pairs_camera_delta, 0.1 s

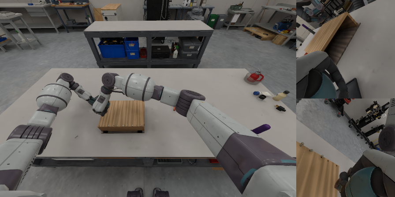R -322 89 682, -37 48 79, -39 70 -60, 0, tips 47 80 126, 30 52 79, 8 50 81. L -483 30 866, 14 48 87, -88 -35 33, 0, tips 24 -50 132, 28 -66 135, 9 -54 84. Base. Head 0 50. Camera 712, 0 -64 -77

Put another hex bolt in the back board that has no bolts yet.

R: position x=+0 y=+0 z=+1 thumb thumb_x=+0 thumb_y=+1 thumb_z=+0 index index_x=+0 index_y=+0 index_z=+1 middle middle_x=+0 middle_y=+0 middle_z=+0 | L: position x=+0 y=-3 z=-3 rotation rx=+2.0 ry=+1.1 rz=-1.0 thumb thumb_x=+0 thumb_y=-1 thumb_z=+0 index index_x=+0 index_y=+1 index_z=-1 middle middle_x=+0 middle_y=+0 middle_z=+0 | base forward=+0 left=+0 turn_left=+0.0
